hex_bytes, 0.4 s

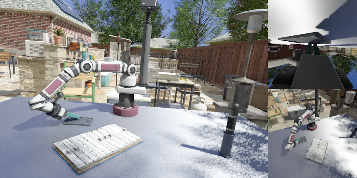R -299 378 891, 50 50 71, -82 0 58, 6. Camera 396, 2 21 98, 100 -7 0

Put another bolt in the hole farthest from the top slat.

76E7676DB7D992D841FFB
